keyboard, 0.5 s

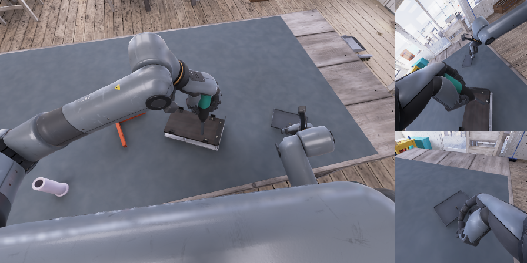R 340 623 329, -36 81 46, 93 27 25, 0, tips 18 37 108, 24 52 109, 6 45 63, -14 43 57. L 17 435 298, 1 100 -1, -93 1 -38, 25, tips 17 -27 124, 25 -67 125, 6 -69 125, -14 -61 121. Base. Camera 690, 0 89 46, 100 0 0

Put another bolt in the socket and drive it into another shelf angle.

R> a77 r20 s30 i10 q22 j21 L> d23 r5 s4 q6 x15 middle 0 0 -1
